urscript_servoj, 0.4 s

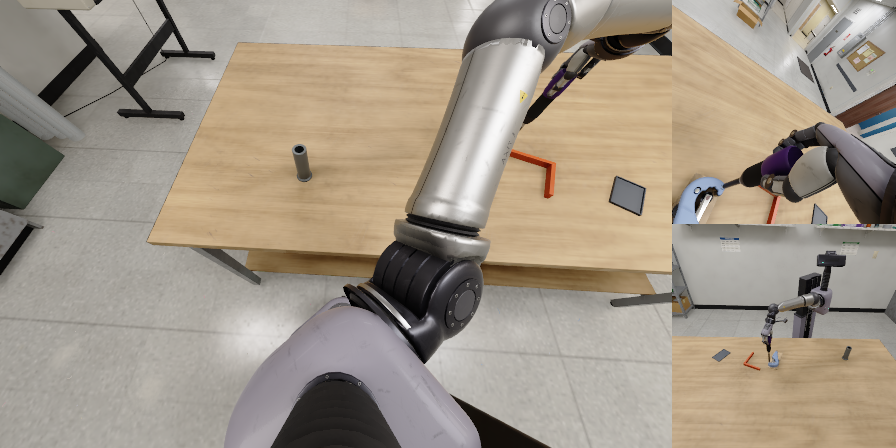R joints 138 42 -102 65 -105 57 140, 163 -738 242, 6 3 -100, 24 -97 -2, 26, tips 13 18 105, 20 55 105, 5 58 105, -8 36 47. Torso joints 668. Base. Head -40 64. Camera 97 -43 560, 34 -28 -90, -64 -77 0
servoj([2.4111, 0.7271, -1.7730, 1.1417, -1.8376, 1.0019, 2.4359])
rq_move(172)
set_thumb([0.013, 0.018, 0.105])
set_index([0.020, 0.055, 0.105])
set_middle([0.005, 0.058, 0.105])
set_ring([-0.008, 0.036, 0.047])
set_torso([0.668])
set_base([0.000, 0.000, 0.0000])
set_head([-0.6966, 1.1175])

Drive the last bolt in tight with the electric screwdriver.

servoj([2.4173, 0.7298, -1.7684, 1.1488, -1.8272, 0.9878, 2.4105])
rq_move(220)
set_thumb([0.016, 0.049, 0.094])
set_index([0.018, 0.041, 0.100])
set_middle([0.005, 0.043, 0.099])
set_ring([-0.008, 0.035, 0.048])
set_base([0.000, 0.000, 0.0001])
